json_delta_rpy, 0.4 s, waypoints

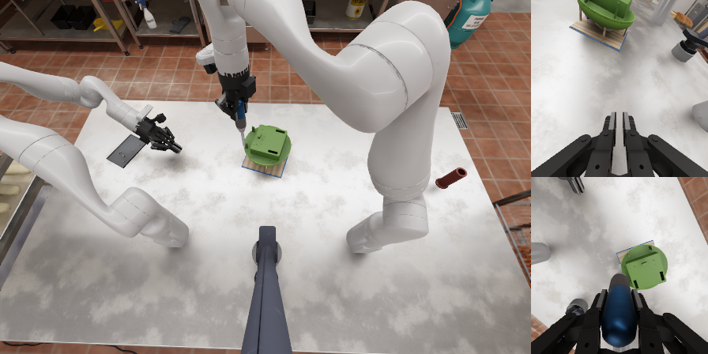R 348 91 332, 0 1 -100, 81 -59 -1, 34. L 382 376 80, -26 -73 -64, -94 3 34, 9. Camera -98 2 805, 44 1 -90, 3 -100 0

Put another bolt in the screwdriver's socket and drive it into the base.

{"right": {"position": {"x": 0.0, "y": -34.2, "z": -32.4}, "rotation": {"roll": 0.0, "pitch": 0.3, "yaw": 4.8}, "grip": 0.00}, "left": {"position": {"x": 6.7, "y": 90.6, "z": 1.1}, "rotation": {"roll": 25.4, "pitch": 2.4, "yaw": 17.4}}}
